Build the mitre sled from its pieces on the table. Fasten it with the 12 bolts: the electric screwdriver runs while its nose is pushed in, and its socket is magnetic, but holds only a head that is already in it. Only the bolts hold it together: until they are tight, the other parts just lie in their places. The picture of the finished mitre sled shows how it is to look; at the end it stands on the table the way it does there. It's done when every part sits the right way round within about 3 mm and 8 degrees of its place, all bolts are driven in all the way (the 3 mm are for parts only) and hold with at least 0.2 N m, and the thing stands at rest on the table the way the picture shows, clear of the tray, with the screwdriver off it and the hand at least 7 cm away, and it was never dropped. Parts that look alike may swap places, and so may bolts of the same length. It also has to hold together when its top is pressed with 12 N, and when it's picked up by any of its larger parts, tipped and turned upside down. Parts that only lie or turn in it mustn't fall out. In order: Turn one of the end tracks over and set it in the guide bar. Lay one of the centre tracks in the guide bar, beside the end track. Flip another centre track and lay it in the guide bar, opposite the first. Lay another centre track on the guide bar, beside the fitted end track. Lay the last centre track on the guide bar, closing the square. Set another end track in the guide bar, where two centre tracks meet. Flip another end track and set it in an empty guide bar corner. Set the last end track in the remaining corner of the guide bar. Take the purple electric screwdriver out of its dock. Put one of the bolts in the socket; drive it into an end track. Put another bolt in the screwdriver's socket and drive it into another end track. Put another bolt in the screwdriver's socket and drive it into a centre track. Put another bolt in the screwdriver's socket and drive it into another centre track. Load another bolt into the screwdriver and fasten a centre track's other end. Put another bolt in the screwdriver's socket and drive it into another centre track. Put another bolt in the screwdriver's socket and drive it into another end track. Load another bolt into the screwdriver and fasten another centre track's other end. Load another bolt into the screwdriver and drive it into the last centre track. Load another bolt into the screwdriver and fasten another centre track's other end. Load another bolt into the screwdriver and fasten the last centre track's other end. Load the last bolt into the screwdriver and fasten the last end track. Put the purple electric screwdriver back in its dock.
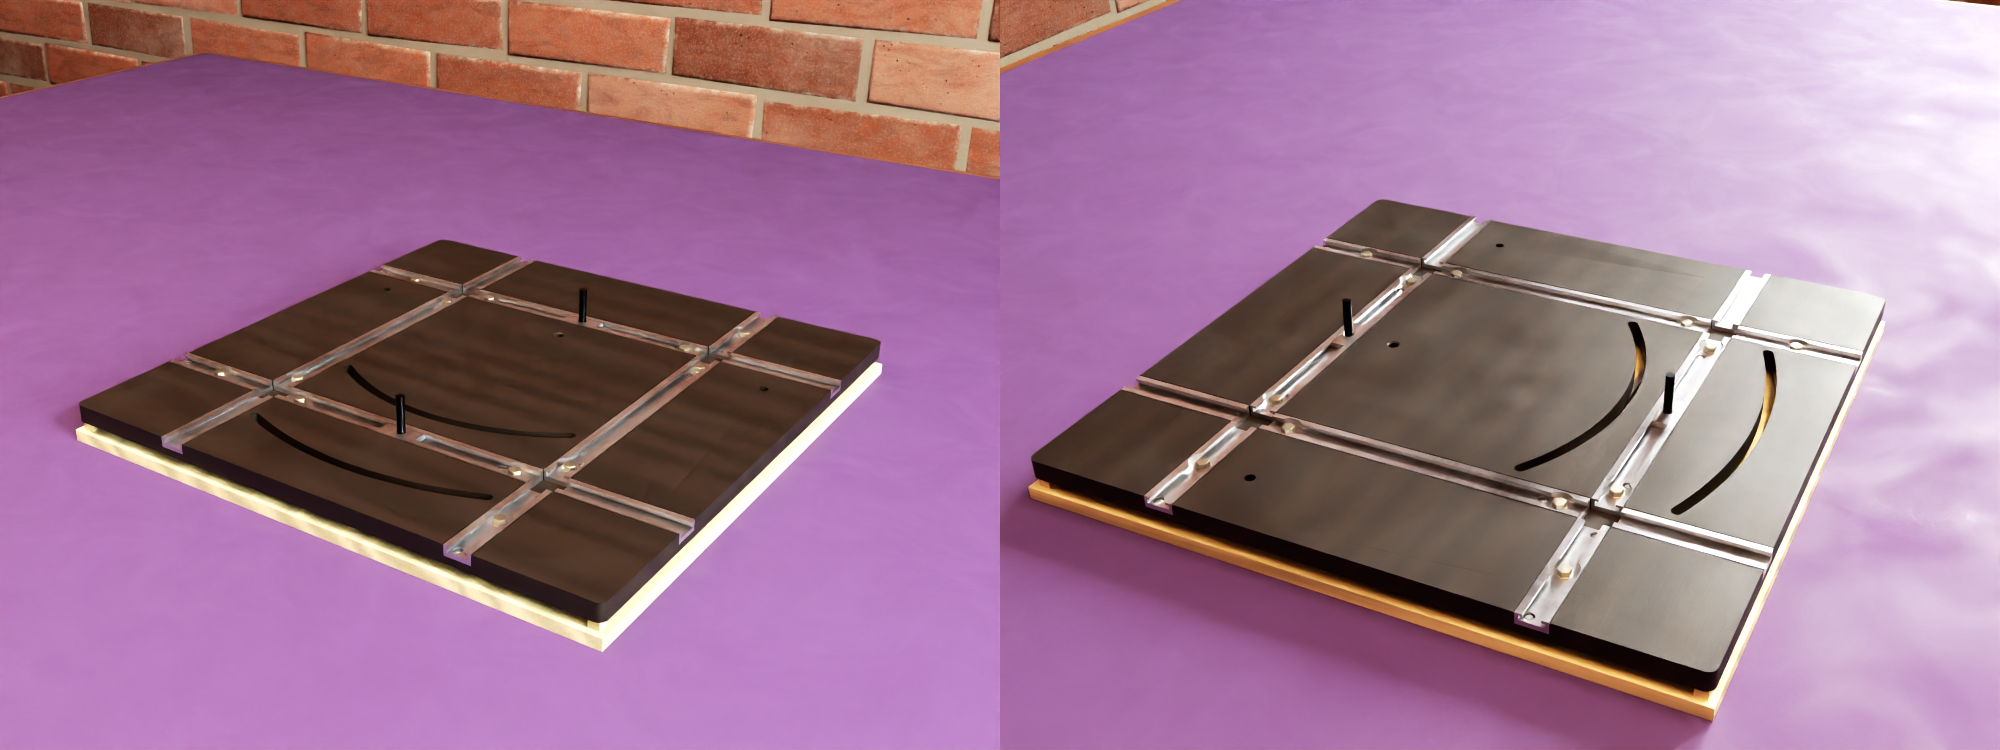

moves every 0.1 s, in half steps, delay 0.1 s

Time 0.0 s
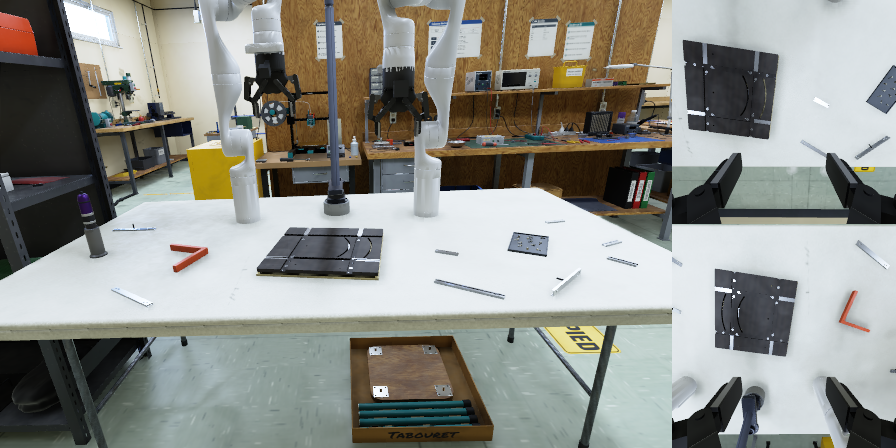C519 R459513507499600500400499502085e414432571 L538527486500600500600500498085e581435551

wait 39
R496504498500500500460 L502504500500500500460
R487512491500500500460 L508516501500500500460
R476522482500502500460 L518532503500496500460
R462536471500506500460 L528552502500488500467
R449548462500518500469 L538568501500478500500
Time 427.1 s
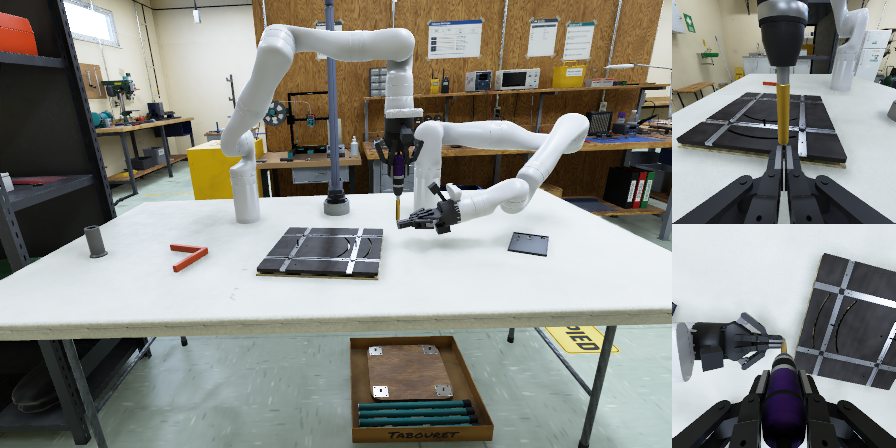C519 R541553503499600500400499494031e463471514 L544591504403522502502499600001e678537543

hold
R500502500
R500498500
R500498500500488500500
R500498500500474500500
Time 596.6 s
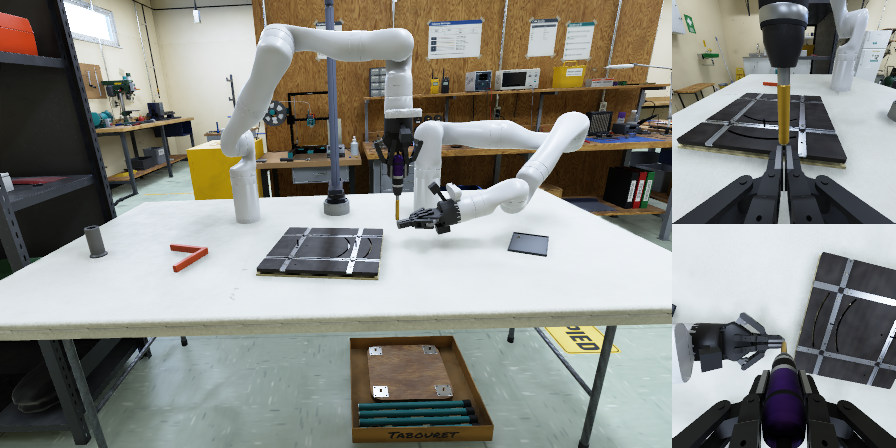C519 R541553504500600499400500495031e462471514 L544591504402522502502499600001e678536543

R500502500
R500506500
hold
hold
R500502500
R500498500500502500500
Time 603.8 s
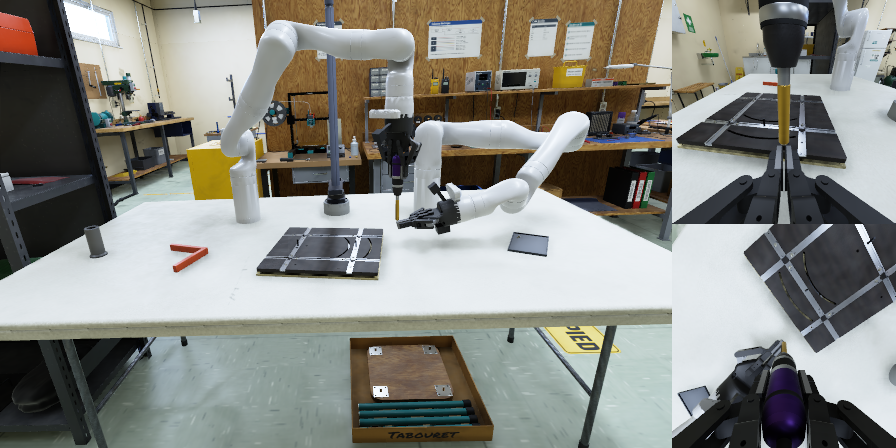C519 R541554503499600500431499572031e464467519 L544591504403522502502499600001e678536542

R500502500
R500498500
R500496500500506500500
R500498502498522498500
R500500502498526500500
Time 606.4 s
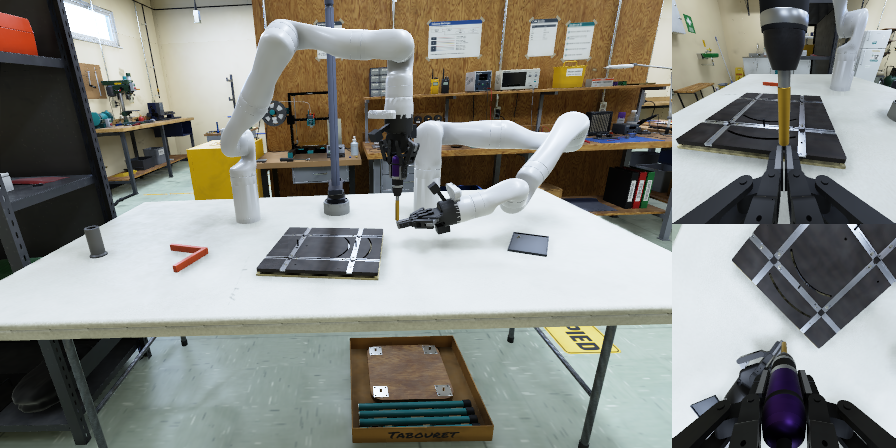C519 R541554504499600500442500581031e464467520 L544591504403522502502499600001e678536543

L500500500500500500505
hold
R500498498
hold
hold
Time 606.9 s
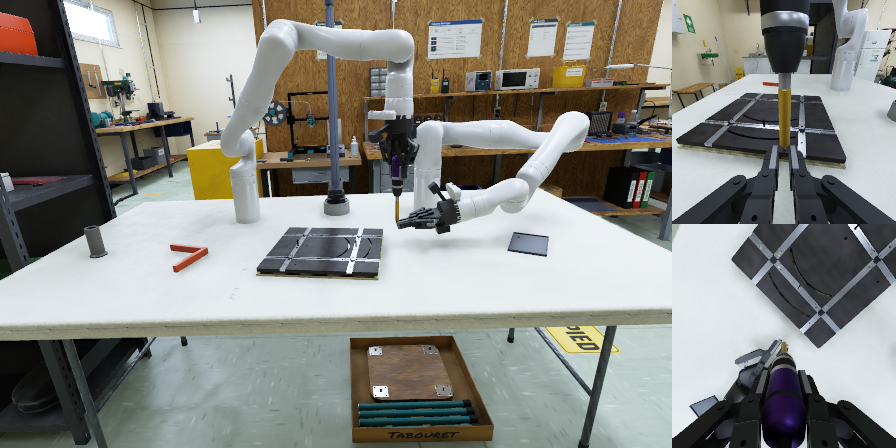C519 R541554504499600500442499581031e464467520 L544591504403522502502500600011e678536543

R500494500 L502500500
R500486500 L512498499e500486504
R496480500 L524494500
R484484503 L528488500
R466496507 L532486501504500498500
R443508511 L552488500514498495500
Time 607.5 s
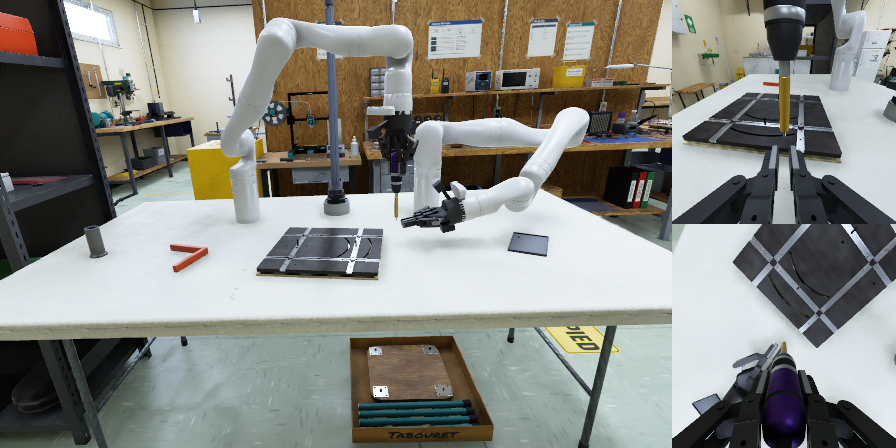C519 R539551504499600500442500581031e463465521 L548589504403522502502499600011e679532545

R423516514 L566494501529492490500
R411522517 L564498503549486482500
R411528519 L554500504562480475500
R429536516e448480500 L548500500564476473500
R451542510 L544502502564474475500e444372474
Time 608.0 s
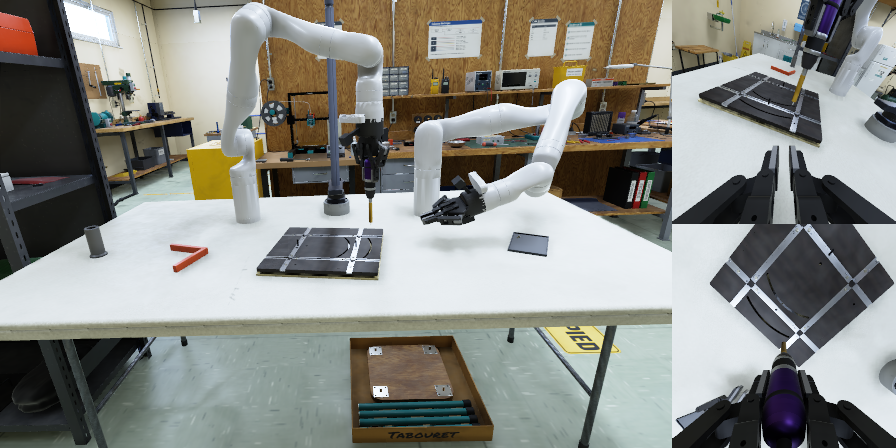C519 R520557508500600500442500581031e445455522 L563588504406534501489467594011e676509549

R474538504 L544502502560472475500
R490528501 L544502500558468473500
R498518500 L542504501556466473500
R500512500 L542502503552466476500
R502506500 L542502503548464478500
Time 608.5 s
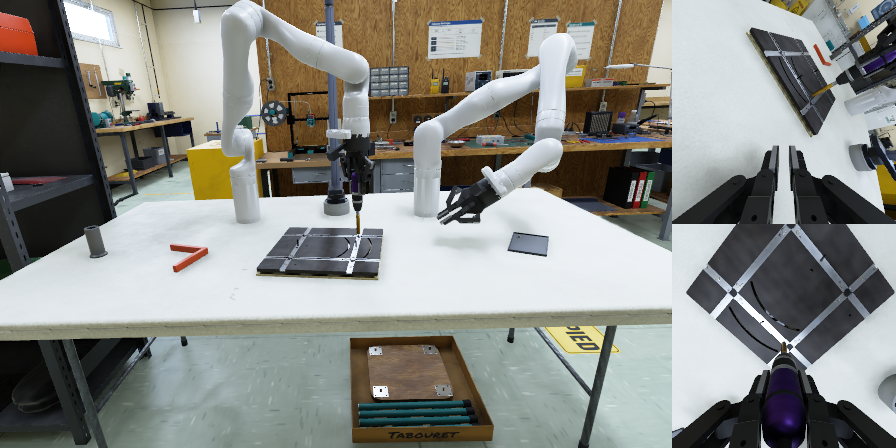C519 R513566509499600500442499581031e442455521 L575588505416555501455430556011e660479543

L540500501546464476500
R500500502 L538500501544462476500
R500500500 L536500501542462478500
L536502501538460479500
L536502501536460477500
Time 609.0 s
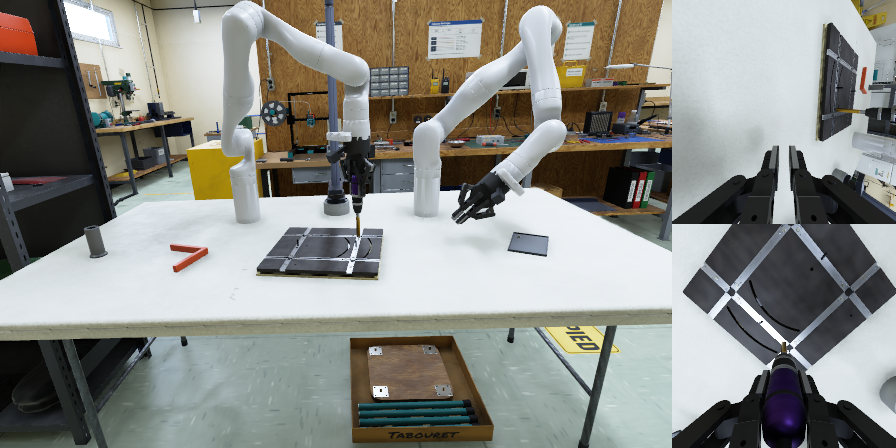C519 R513567509499600500442499581031e442455520 L585588505428569501431428508011e644462540

L536502501536458479500
L536502501534458479500
L536502501532458479500
L536500501530456477500
L536502501528454478500e428472480
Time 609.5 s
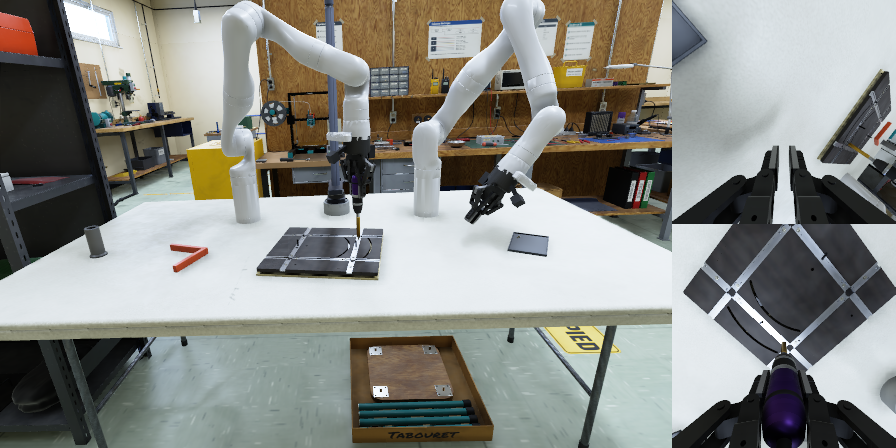C519 R513567509499600500442499581031e442455520 L595589505443582501427450454011e629453538

L536500501526452478500e415474467
L538500501526450478500e411480463
L540500501526446476500e411486463
L538502501524444476500e413492463
L538502501522444476500e415498461
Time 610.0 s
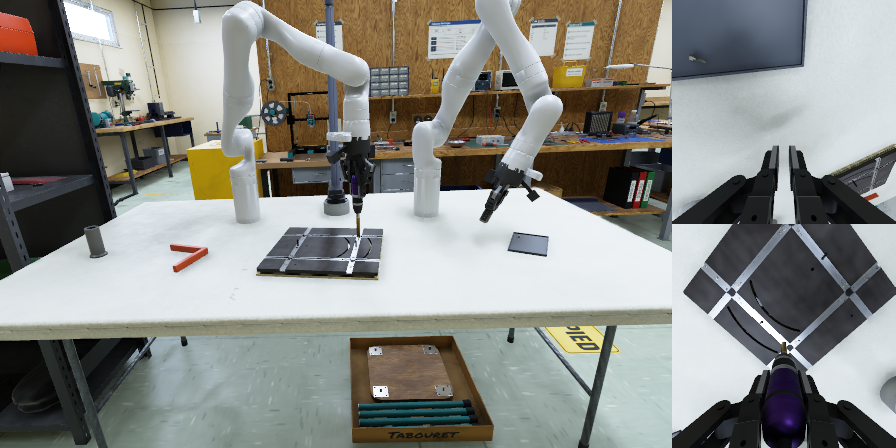C519 R513567509499600500442499581031e442455520 L606589506460592500452479415011e608447530

L538502501518446476500e419504460
L538504501514446479500
L536508501514448479500e452506478
L536510501512448479500
L536512501510446479500
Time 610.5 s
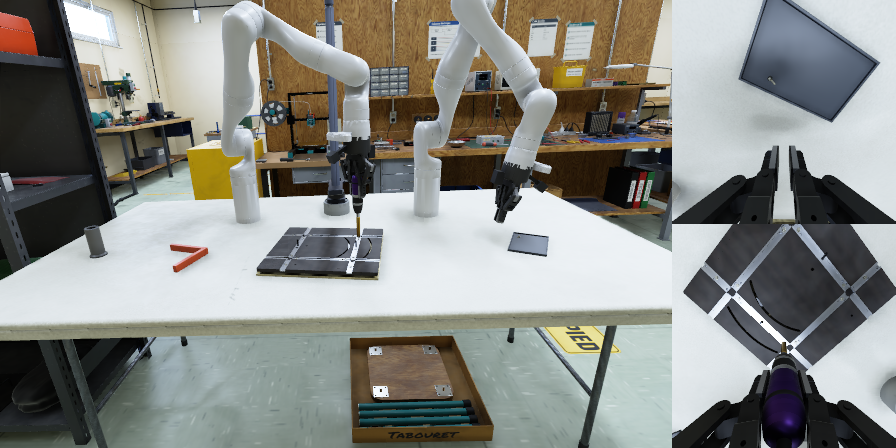C519 R513567509499600500442499581031e442455520 L616590506479598499499499400011e590447523

L538514503508444477500
L540522503504446480500
L540532503503452482500
L530532502501470488500
L516524499500488494500
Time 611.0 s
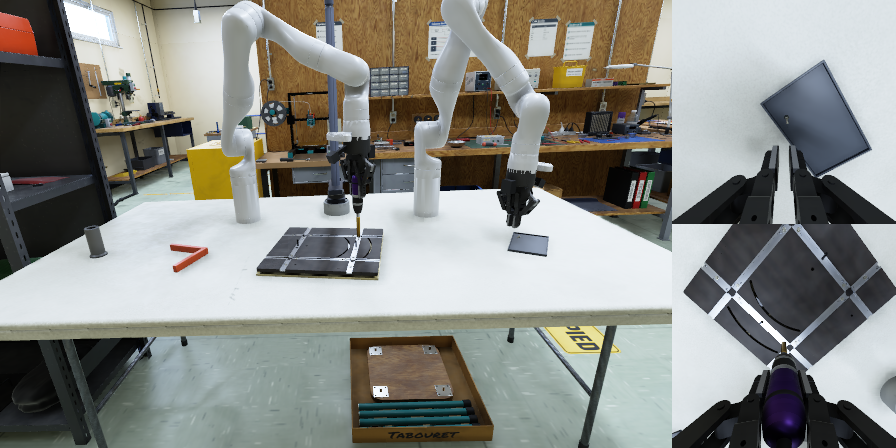C519 R513567509499600500442500581031e442455520 L627595506498600499547501412011e584451516

L510516501500498498500
L504510502
L502506500
L500504500
hold
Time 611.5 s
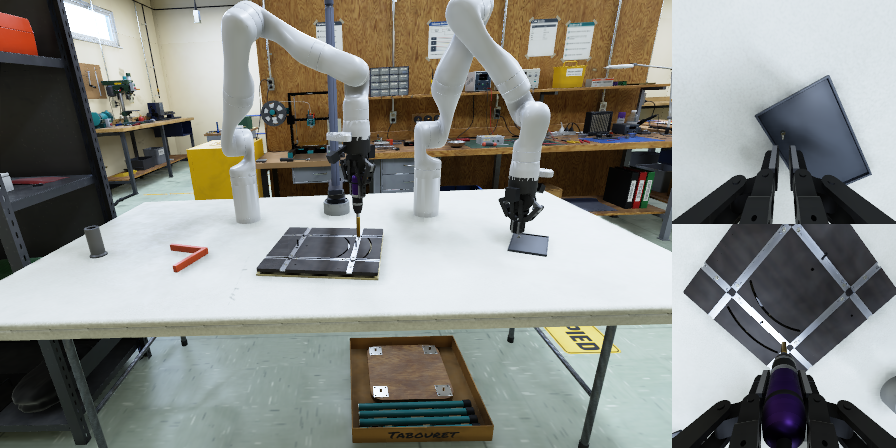C519 R513567509499600500442500581031e442455520 L629599506500600499552499414011e586454512

hold
hold
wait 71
L500500500500502500506
L500500506500514500500
L503500512500528500500
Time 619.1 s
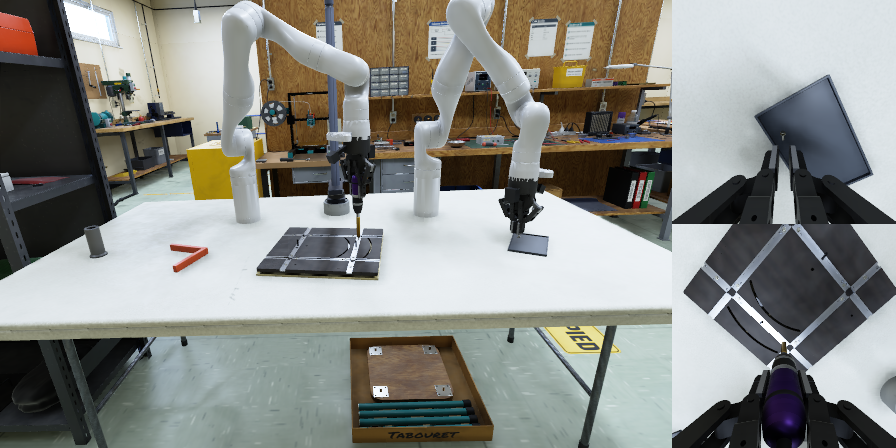C519 R513567509499600500442499581031e442455520 L629600506500600499550499413013e586454512

R500500502 L501500514500550500500e534482529
L501500508500566500500e554474548
R500502500 L500498504500574500500e558474551
R500502498 L502498502500574500500
R498504500 L500498502500572500500
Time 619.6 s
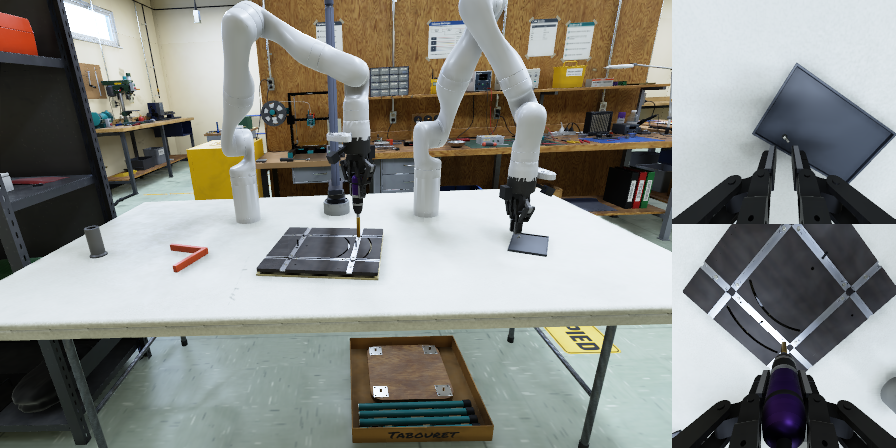C519 R513567509499600500442500581031e442455520 L630600509500600500505500400017e596449521

R498506500 L500500504500572500500
R500506500 L500500504500572500500
L500500504500574500500
L500498504498574500500
L501500508498568500500
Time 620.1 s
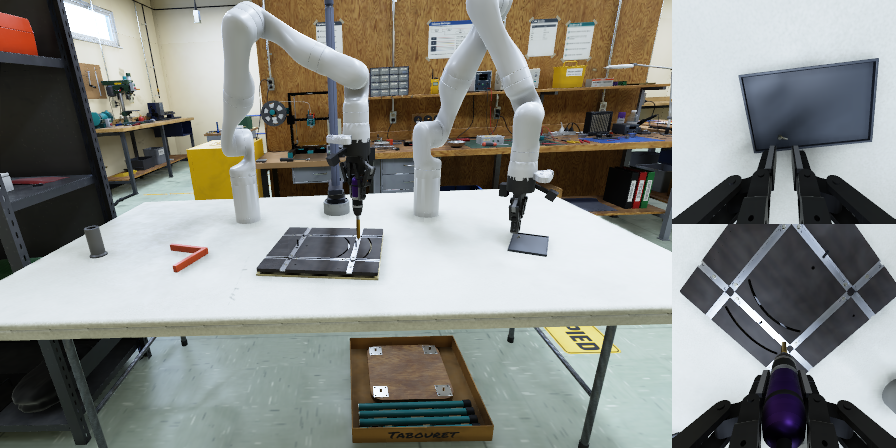C519 R513569509499600500442500581031e443455520 L630600509500600500441500420017e603447527

L501500508500554500500
L501500508500528500500
L502498506500508500500
L500500506
hold
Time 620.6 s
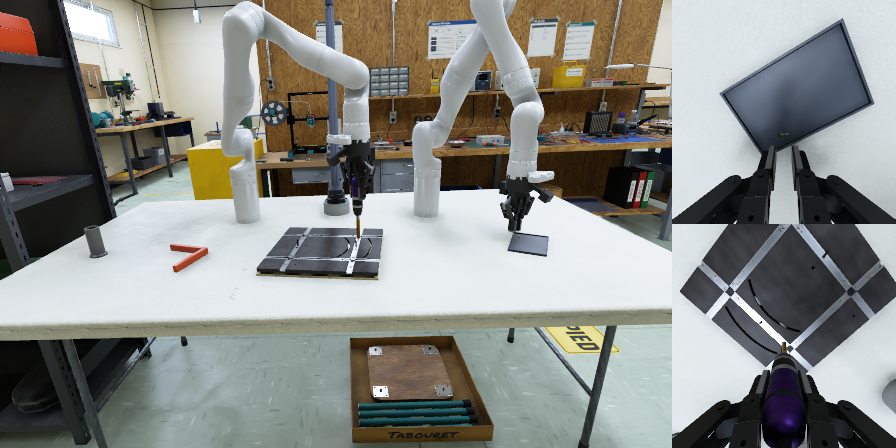C519 R513569509499600500442500581031e443455520 L630600511500600500414500448017e607446531

L500500502
hold
hold
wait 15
L502502496500498500500
L509506485500494500500
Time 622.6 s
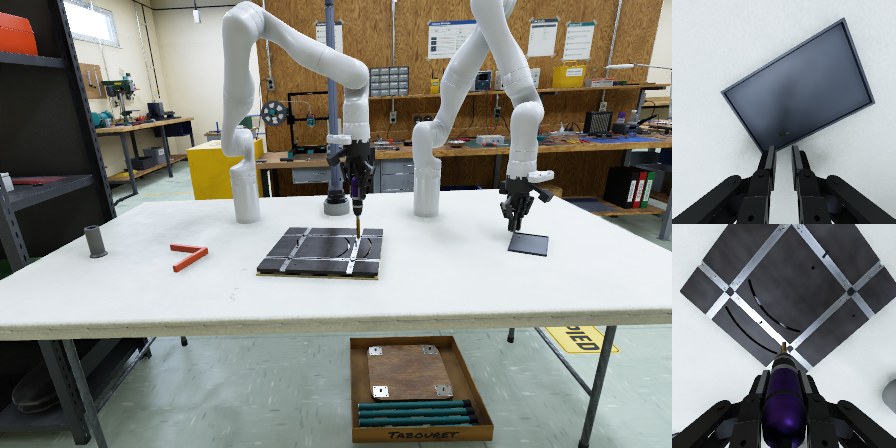C519 R513569509499600500442500581031e443455520 L630599512500600500414500448017e607446531

L514512477500492500500
R498500500 L514516477500492500500
L509516483500492500500
R500500498 L507512489
R502502498 L502510498
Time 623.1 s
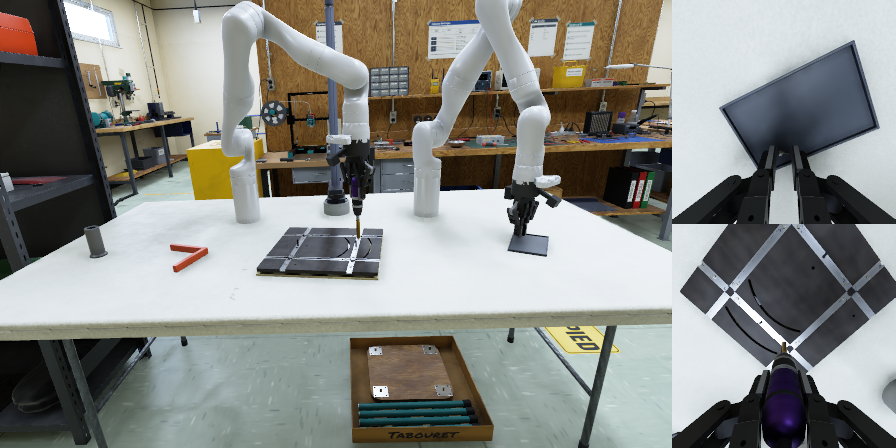C519 R513569509500600500442500581031e442455520 L633602507500600500418500443017e609450526

R502502500 L502506500
R500504502 L500504500500500500492
R498506502
R496508500 L498498500500498500500
R496512500 L500492500500486500500
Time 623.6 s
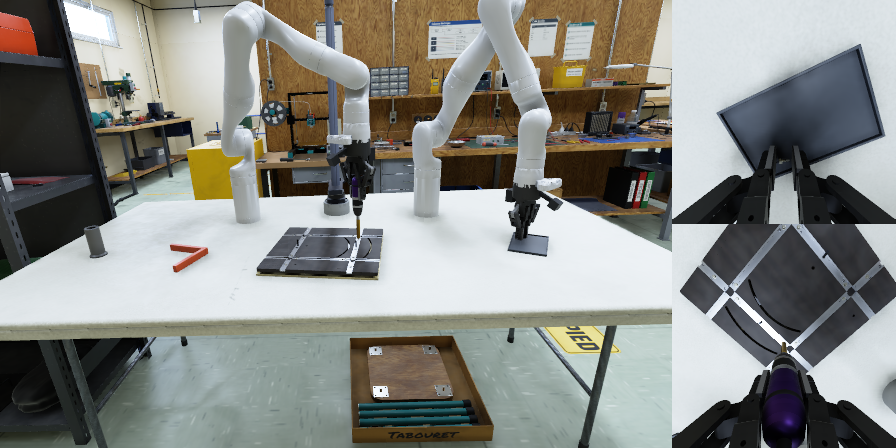C519 R513569509499600500442500581031e443455520 L633604507500600500418500442017e610451525

R496512500 L504486498500472500500
R496512502500500502500 L508488495500456500500
L508494495500446500500
L508502495500444500500
L506508496500454500500
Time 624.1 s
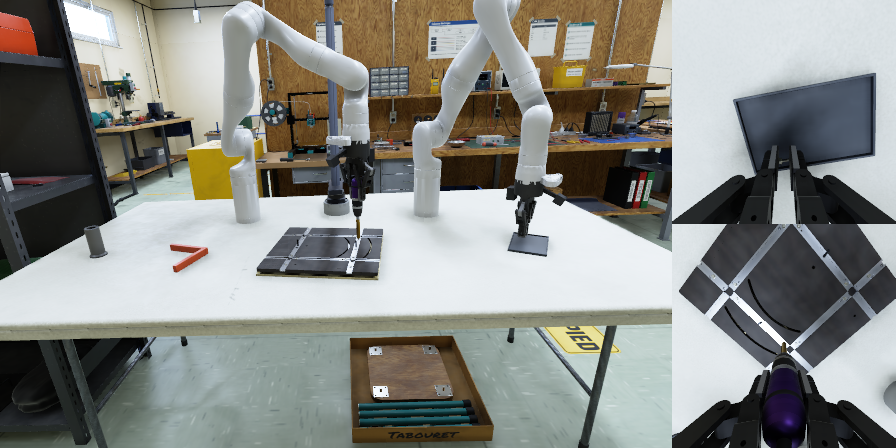C519 R513570509500600500442500581031e443455520 L634602506500600500439500420011e606450524

L502510498500476500500
L500508500
L500506500500500500500
L500504500500500500505
R496512500
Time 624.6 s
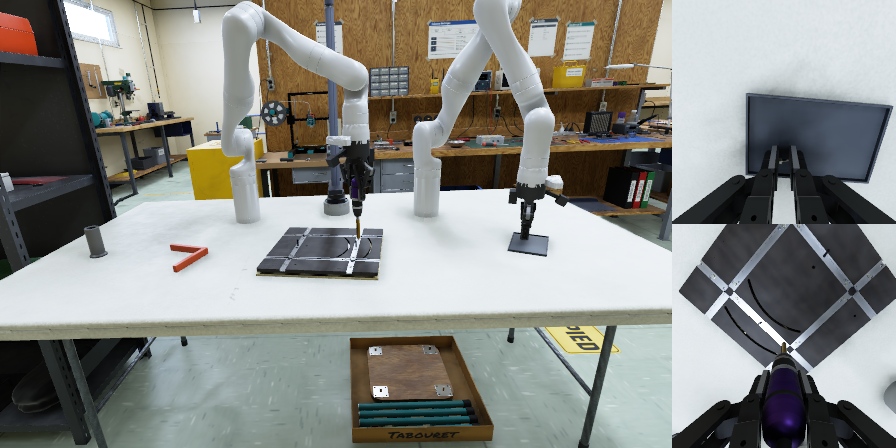C519 R513570509500600500442500581031e443455520 L635604505500600500458500409011e606452521

hold
hold
L500498500500496500500
L500488500500486500500
L498482498500470500500
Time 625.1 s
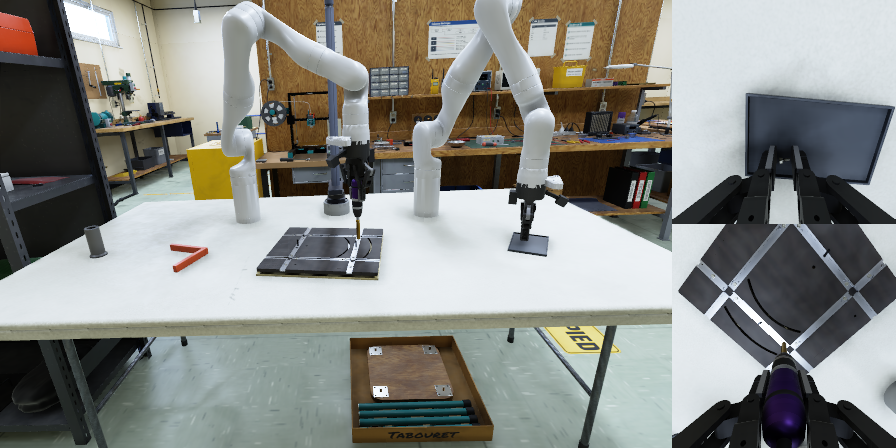C519 R513570509500600500442500581031e443455520 L635604505500600500459500409017e606452521

R498510502 L498486496500450500500
L498494498500436500492e464506479
L496496498500432500500
L494496498500432500500e460510471
R496510500 L496496496502434500500
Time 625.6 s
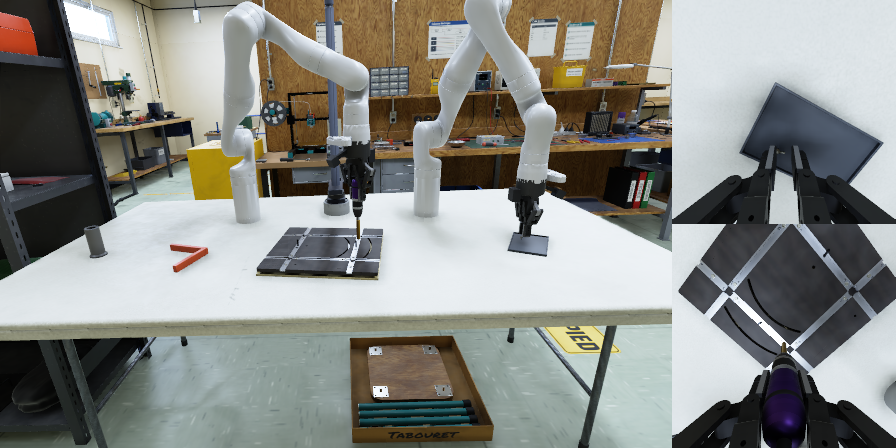C519 R513570509499600500442500581031e443456520 L634601505500600499504499400013e598451518

L496496496502434500500
L496498494500436500500
L496500498500436500500e468516475
L496500498500436500500e450528458
L494500495500436500500e446534454
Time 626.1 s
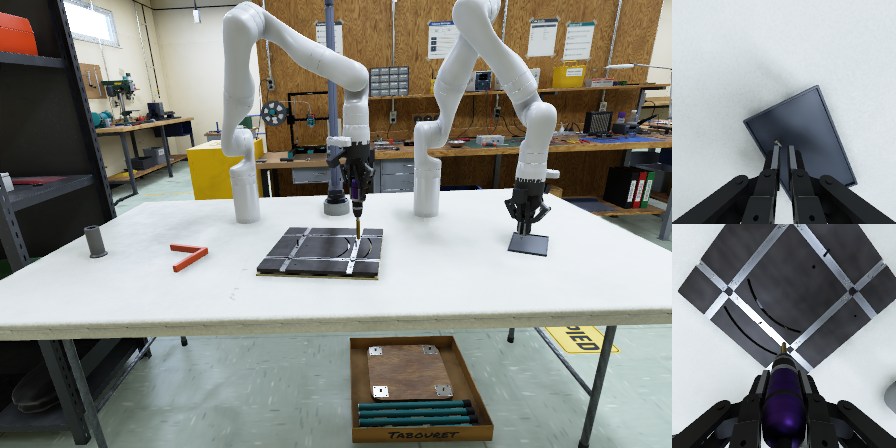C519 R513570509499600500442500581031e443456520 L633600504501600499561499421007e589455512

R496510500 L496500494500438500500
L498500496500452500500
L498500498500474500500
R496510502 L496500498
hold
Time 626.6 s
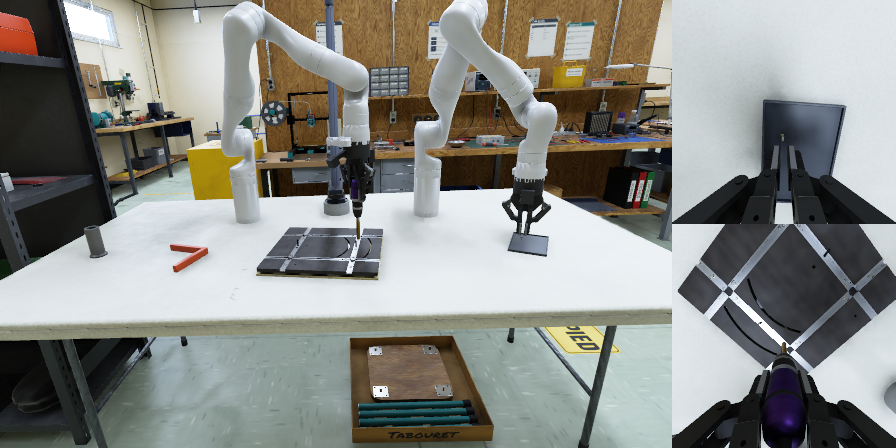C519 R513570509500600500442500581031e443456520 L632600503501600499590499457007e580460505

hold
L500500500500500500500
hold
hold
hold
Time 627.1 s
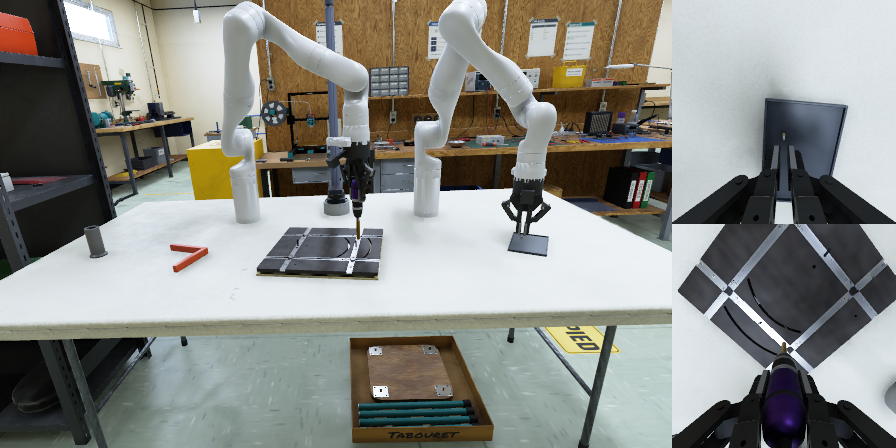C519 R513570509500600499441500581031e443456520 L632599503501600499591499458007e579460505

hold
hold
hold
hold
hold
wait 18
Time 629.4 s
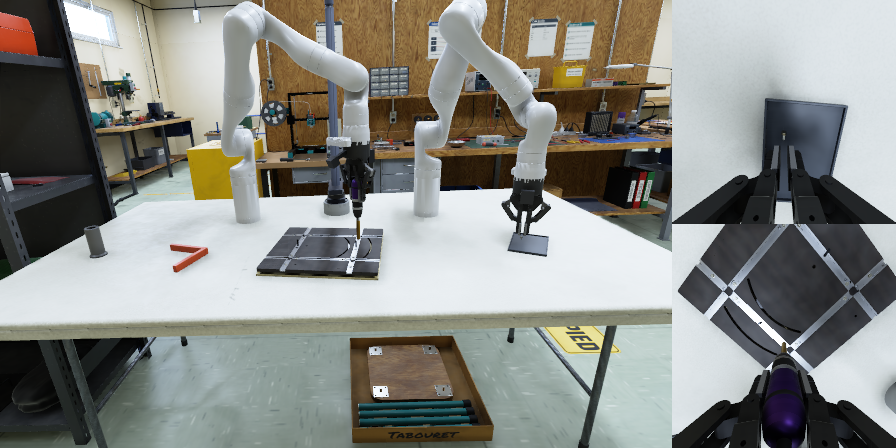C519 R513570509500600500442500581031e443456520 L632599503501600499591499458007e579460505

hold
hold
R496508500 L500502500
R498504500 L500510502
R500498500 L502518504
R500494500 L500518504
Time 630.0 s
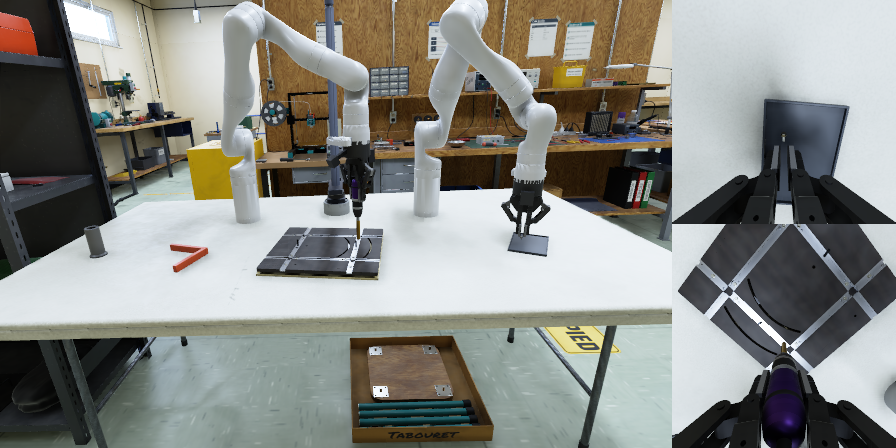C519 R513570509499600500442500581031e443456520 L632600503501600499591499458007e580461504

R500488500 L500514502
R500476500 L500510500
R502458500500498502500 L502508500
R506440500500492500500
R516424497500486500500 L500502500
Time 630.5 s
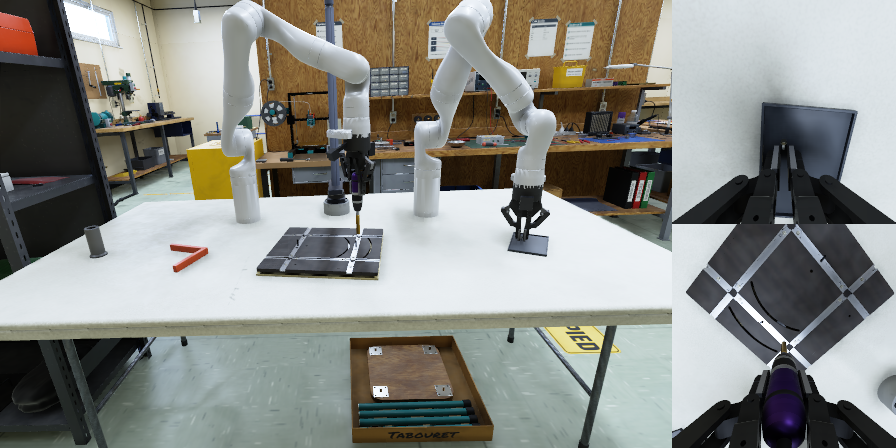C519 R513564509499600500441499580031e442454521 L632604504501600500591499458007e582463502

R535420491500478500500
R557430489500472502500
R581454485500470502500
R593482480500472502500
R585502481500478500500
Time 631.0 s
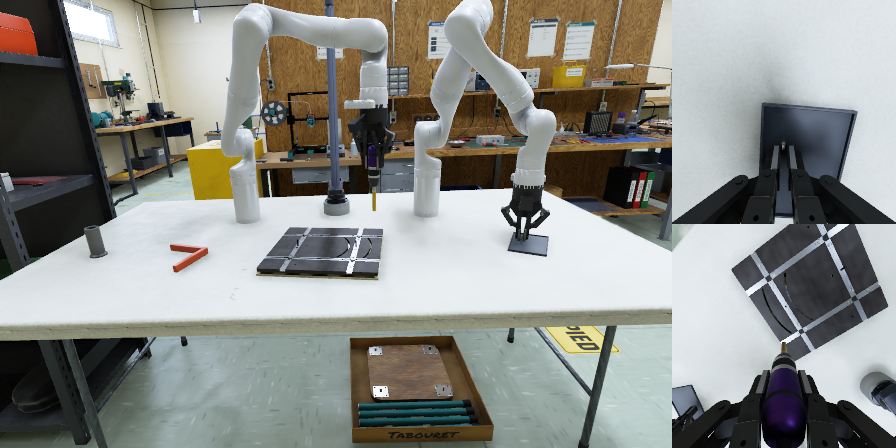C519 R527547506499600500424499565031e448456521 L632604504501600500591499458007e582463502

R569508486500486500500
R547508490498492498500
R528510496
R514508495
R506508498
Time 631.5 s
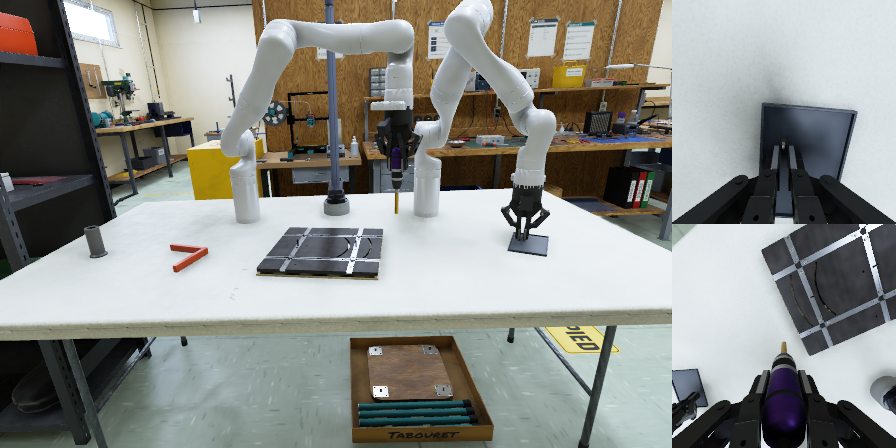C519 R541549504499600500418499557031e464467519 L632604504501600500591499458007e582463502

hold
R500502500
R500500500
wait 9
L500500500
hold
hold
L500502500500500502492
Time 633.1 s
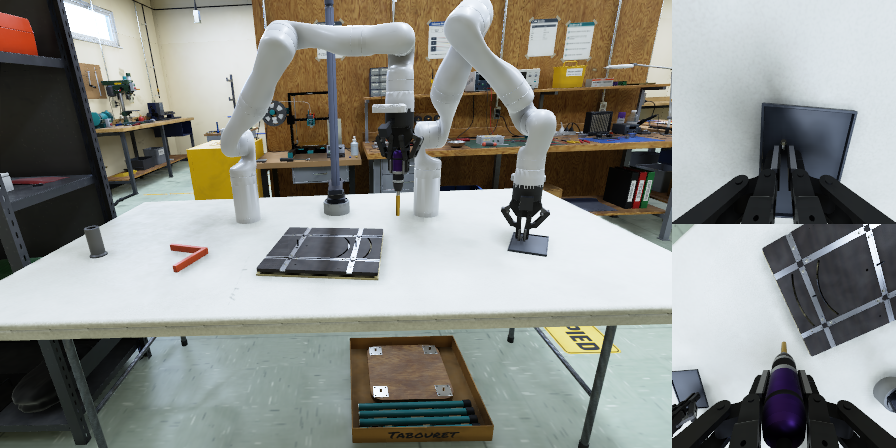C519 R541550504499600500418499558031e464467519 L632604504501600500591499458007e582463502

hold
L500502500500500500500
hold
hold
hold
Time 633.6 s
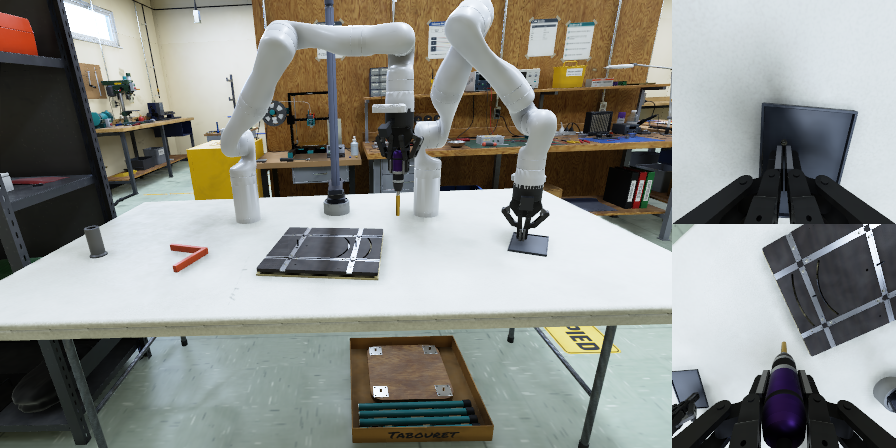C519 R541550504499600500418499558031e464467519 L632604504500600500591500458001e582463502

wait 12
L498494500
L496480500
L488458499500502500500
L476440498500508502500
L464440497501522508500
L458460499501542514500e489470537
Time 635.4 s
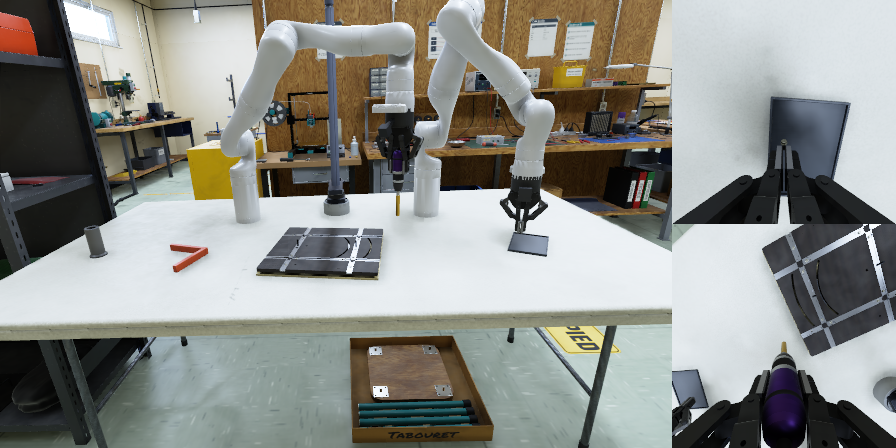C519 R541550504499600500418499558031e464468519 L629596504500600499590500456001e577457508

L458478501497554516500
L460488501495558518500
L464492501493556519500
L464494501491556519500
L466496501489556519500
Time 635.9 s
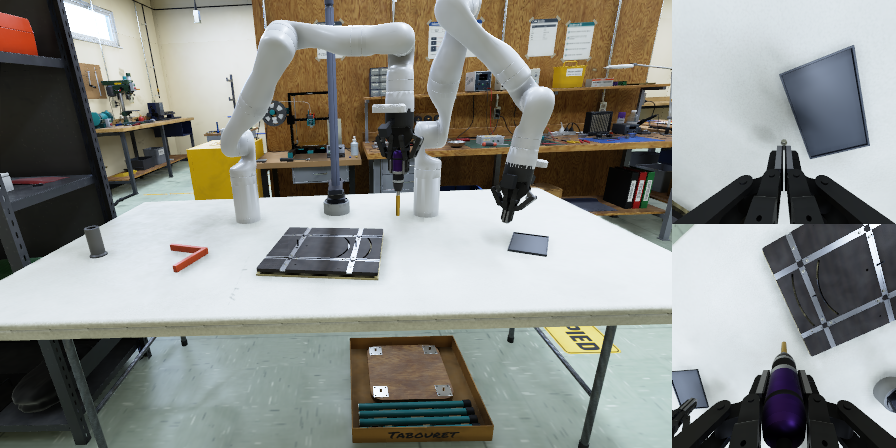C519 R541550504499600500418500558031e464467519 L619590504485599500560509420001e580451516

L466496499488554519500
L466498499486554519500e552492520
L464498501484554519500e567488533
L464500501482552520500e575490538
L466498499479552518500e577494540
